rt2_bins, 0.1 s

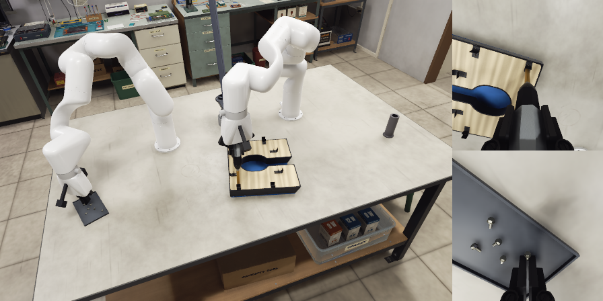R 307 -704 28, -4 3 -100, -54 -84 0, 2. L 479 -118 227, -2 0 -100, 0 -100 0, 29. Camera 1276 -384 923, -74 21 -64, 32 95 -6

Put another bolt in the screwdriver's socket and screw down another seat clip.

0 128 128 128 128 128 128 251 128 128 128 128 128 128 252
